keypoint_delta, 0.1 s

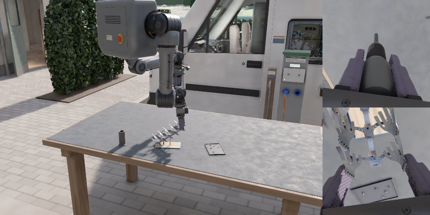R 120 682 1726, 10 99 -1, 11 0 99, 83. L 114 530 2157, -1 100 0, -75 -1 -66, 37. Base. Camera 820, 0 31 95, 100 1 0

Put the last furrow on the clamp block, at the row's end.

R500502500502500509500500490 L500499501528500523472500474 B500500500
